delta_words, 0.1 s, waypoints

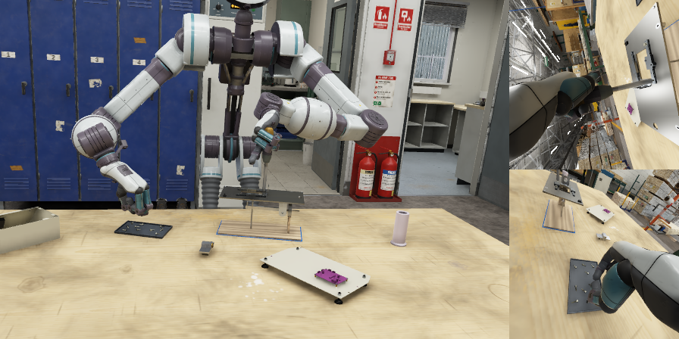R -327 483 1297, 6 99 11, 83 1 -55, 0, tips 24 46 133, 27 71 135, 8 54 93. L 104 270 1336, 62 42 -66, 71 6 70, 0, tips 84 -118 98, 31 -43 89, 7 -45 70. Base. Camera 532, 2 24 97, 100 -6 0

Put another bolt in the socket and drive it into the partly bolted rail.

R right 0t500500500i500500500m500500500 L down 1 tipaway 0t499500501i500497496m500497499 B501500500
